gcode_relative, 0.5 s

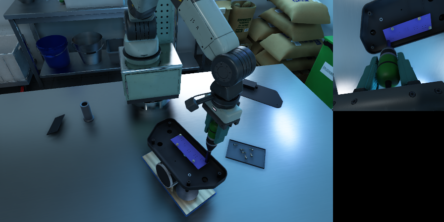R 498 114 1023, 0 -3 -100, -96 -28 1, 36. Camera 883 -114 1517, -70 16 -69, 20 98 2

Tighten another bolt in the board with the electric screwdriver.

G91 G1 X-0.5 Y0.7 Z-0.9 A0.0 B0.0 C0.0 S25.9
